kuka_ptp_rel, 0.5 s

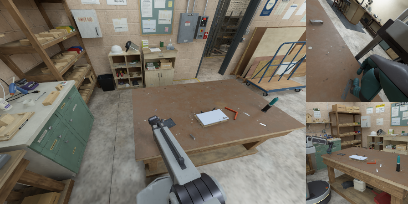R joints -7 72 21 -12 -107 161, 428 -1 31, 0 0 -100, -90 -44 0, 0, tips 17 34 103, 18 61 104, 6 36 87, -9 31 78, -18 32 70. Torso joints 645. Base. Camera 36 156 872, 73 -13 -67, -18 -98 0

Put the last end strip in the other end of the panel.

PTP_REL {A1 0.02, A2 -1.59, A3 6.1, A4 0.09, A5 1.56, A6 0.32}
